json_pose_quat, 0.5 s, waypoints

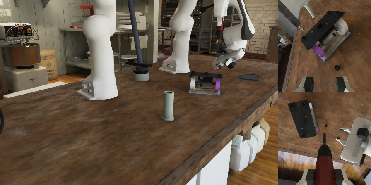R 433 116 347, 0 1 -100, -25 97 1, 27. L 438 197 116, 1 -92 -39, -84 20 -50, 32. Camera 974 -1153 396, -62 72 -30, 76 65 0
{"right": {"position": [0.433, 0.116, 0.347], "rotation": [0.001, -0.126, 0.992, 0.004], "gripper": 0.027}, "left": {"position": [0.438, 0.197, 0.116], "rotation": [0.261, 0.405, -0.729, 0.486], "gripper": 0.032}}

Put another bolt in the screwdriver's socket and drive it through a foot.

{"right": {"position": [0.417, -0.005, 0.349], "rotation": [-0.001, -0.083, 0.997, 0.000], "gripper": 0.000}, "left": {"position": [0.435, 0.179, 0.110], "rotation": [0.066, 0.174, -0.889, 0.417]}}
